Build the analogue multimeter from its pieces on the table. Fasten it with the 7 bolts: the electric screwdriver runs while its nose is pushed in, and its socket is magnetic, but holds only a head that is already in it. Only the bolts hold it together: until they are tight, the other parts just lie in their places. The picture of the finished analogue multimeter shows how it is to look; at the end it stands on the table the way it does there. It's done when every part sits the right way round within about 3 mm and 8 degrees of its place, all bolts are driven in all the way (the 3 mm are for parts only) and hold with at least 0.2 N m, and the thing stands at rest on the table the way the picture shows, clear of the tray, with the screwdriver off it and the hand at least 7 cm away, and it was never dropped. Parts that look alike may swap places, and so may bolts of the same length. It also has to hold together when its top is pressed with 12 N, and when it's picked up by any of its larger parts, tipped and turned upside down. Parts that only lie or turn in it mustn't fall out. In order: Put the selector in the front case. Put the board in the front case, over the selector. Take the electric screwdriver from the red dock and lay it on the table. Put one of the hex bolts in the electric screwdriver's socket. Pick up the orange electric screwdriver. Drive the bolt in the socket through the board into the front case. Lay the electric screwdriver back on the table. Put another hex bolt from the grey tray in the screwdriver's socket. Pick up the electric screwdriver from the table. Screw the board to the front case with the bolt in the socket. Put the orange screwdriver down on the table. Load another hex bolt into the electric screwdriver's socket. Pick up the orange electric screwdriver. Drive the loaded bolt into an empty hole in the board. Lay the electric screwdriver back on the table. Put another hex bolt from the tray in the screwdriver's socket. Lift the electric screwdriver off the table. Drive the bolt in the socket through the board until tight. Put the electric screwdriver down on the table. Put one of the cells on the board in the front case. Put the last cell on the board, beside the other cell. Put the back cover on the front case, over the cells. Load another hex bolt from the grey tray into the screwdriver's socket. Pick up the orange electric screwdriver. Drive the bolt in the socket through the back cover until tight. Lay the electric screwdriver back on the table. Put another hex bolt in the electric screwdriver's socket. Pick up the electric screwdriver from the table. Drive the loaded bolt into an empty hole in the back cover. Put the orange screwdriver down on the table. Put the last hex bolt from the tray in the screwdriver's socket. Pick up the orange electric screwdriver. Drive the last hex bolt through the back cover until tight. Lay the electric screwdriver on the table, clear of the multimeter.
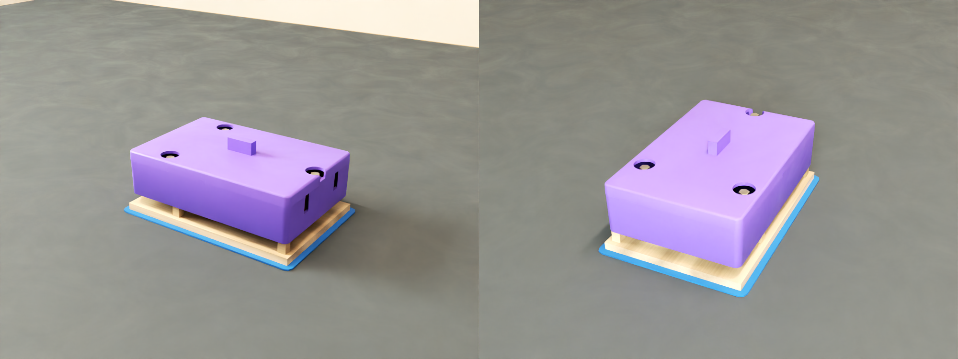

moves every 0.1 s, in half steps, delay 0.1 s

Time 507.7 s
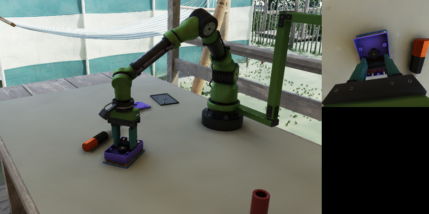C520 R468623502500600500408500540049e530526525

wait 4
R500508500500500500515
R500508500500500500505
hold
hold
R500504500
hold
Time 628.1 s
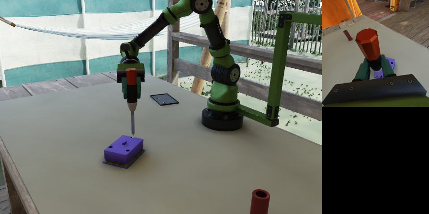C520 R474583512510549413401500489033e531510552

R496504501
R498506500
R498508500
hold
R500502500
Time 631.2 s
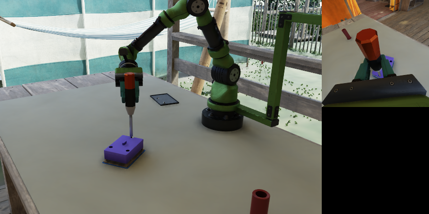C520 R472586513510549413401500489033e528512551

R505504497
R504506501
R505506503
hold
R501506506
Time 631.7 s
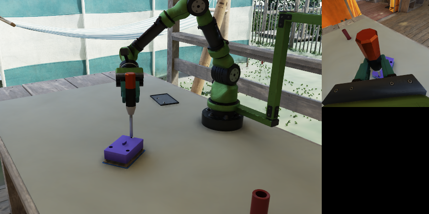C520 R473586513509548413401499489033e528511551

hold
R500506500
hold
R504506497
hold
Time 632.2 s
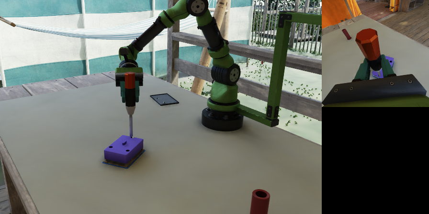C520 R472586513510548413401500489033e528512551

R504506497
hold
hold
hold
hold
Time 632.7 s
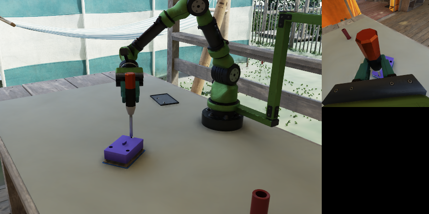C520 R473586513509549413401499489033e528511551

hold
hold
hold
hold
hold
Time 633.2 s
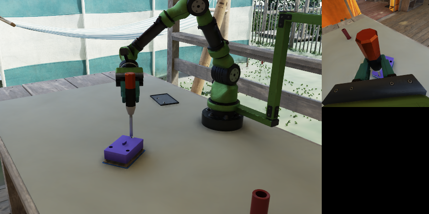C520 R473586513509549413401499489033e528511551

hold
hold
hold
hold
hold
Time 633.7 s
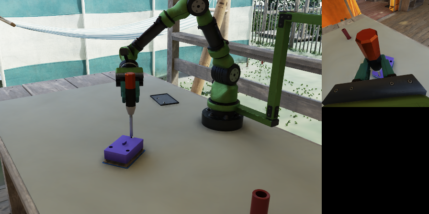C520 R473586513509549413401500489033e528511551

hold
hold
hold
hold
hold
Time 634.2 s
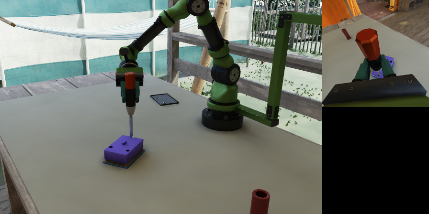C520 R473586513509549413401499489033e528511551

hold
hold
hold
hold
hold
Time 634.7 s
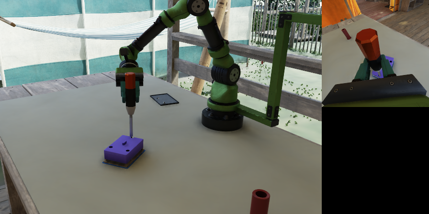C520 R473586513509549413401499489033e528511551

hold
hold
R504506497
R505506497
R507506496
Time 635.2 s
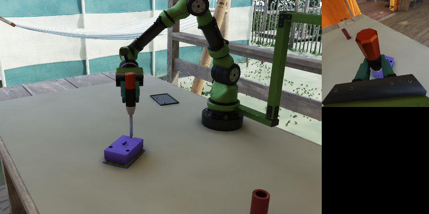C520 R473586513509549413401499489033e528511551

hold
R505504497
hold
R504504499
hold
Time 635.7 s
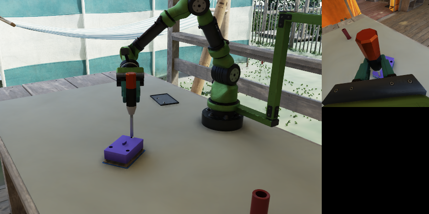C520 R473586513509549413401499489033e529511552

R504506501
hold
R502506502
hold
R500506500
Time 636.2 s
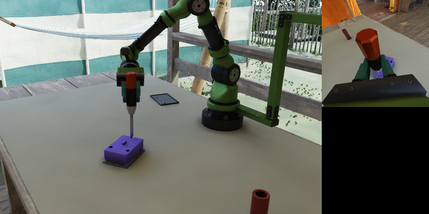C520 R473586513509548413401499489033e529511552

R500506498
R500506498
R502506498
R502506498
R504506497
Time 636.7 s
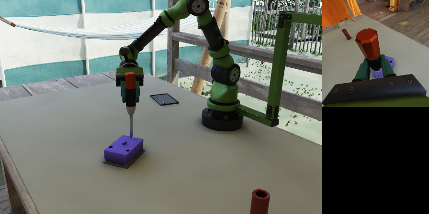C520 R473586513509549413401499489033e529511551

R505506497
R506506499
R506506501
hold
R505506503
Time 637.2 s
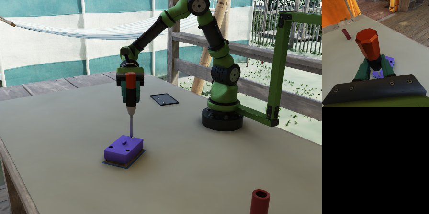C520 R473586513509548413401499489033e529511552

R503506504
R500506502
R500508500
R500506500
R500506498
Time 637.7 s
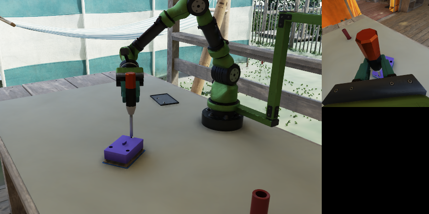C520 R473586513509548413401499489033e528511552

R501506496
hold
R503504495
R505506495
R505506497
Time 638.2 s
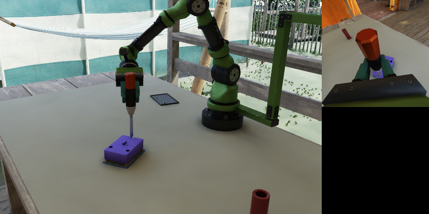C520 R473586513510549413401500489033e528511551

R506506499
R508506500
R507506503
R505506503
R503508504
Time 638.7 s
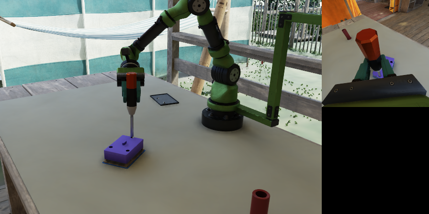C520 R473586513509548413401499489033e529511552

R501506504
R500504500
R500500498
hold
hold
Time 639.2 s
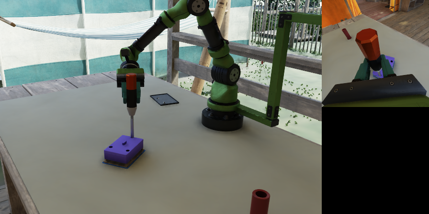C520 R473587513510549413401500489033e528511552

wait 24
R500502500
R502506502
R502508502
R502508502
hold
hold
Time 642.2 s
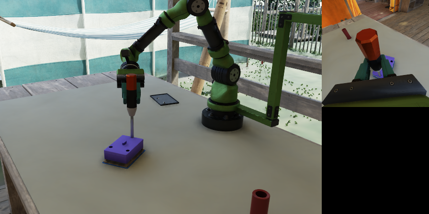C520 R473587513509548413401499489033e528511551

hold
R502506500
hold
R502508500
hold
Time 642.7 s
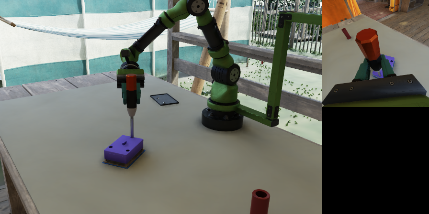C520 R473588513509548413401499489033e528512551

hold
hold
hold
hold
hold
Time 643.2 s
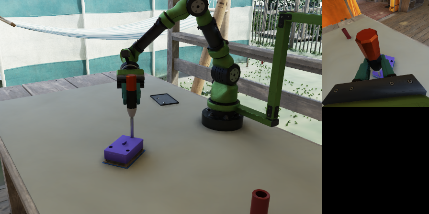C520 R473588513509548413401499489033e528512551

hold
R500508502
hold
R502506500
R504506499
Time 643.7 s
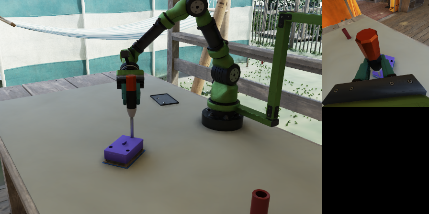C520 R473588513510548413401499489033e527512551

hold
hold
hold
hold
hold
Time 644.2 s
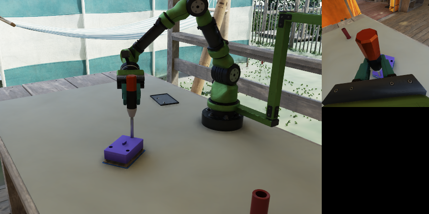C520 R473588513509548413401499489033e528512551

hold
hold
hold
R502506500
hold
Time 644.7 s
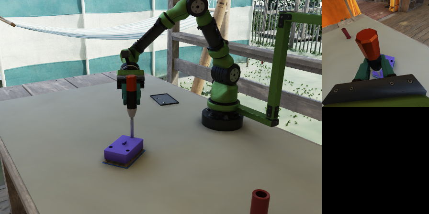C520 R473588513509548413401499489033e528512551

hold
hold
hold
hold
hold
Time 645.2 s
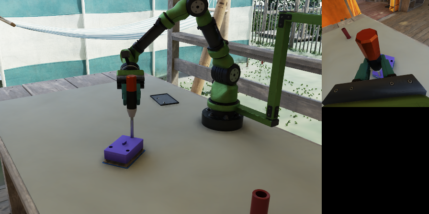C520 R473588513509548413401499489033e528512551

hold
hold
R504506499
hold
R502506498
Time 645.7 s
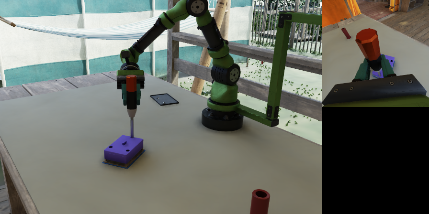C520 R474588513509548413401499489033e528512551

hold
hold
hold
hold
hold
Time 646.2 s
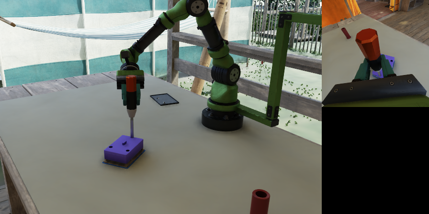C520 R473588512509549413401499489033e528512551

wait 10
R502504498500498498500
R500502498502494498500
R500498498500492498500
R500498500500492500500
R500498500
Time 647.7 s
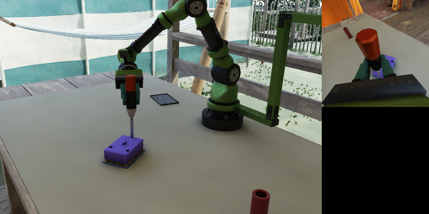C520 R473588512513549414401500485033e527512551

R500496500
R500494500
R500492498
R500490500
R500488500
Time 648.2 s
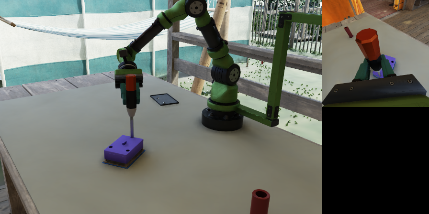C520 R473587512514549414401500484033e527512551

R500490500
R498488500
R498486500
R496486499
R491488498
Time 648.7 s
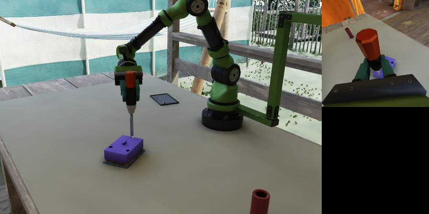C520 R473584512514549414401500483033e528512552

R487490499
R490492500
hold
hold
hold
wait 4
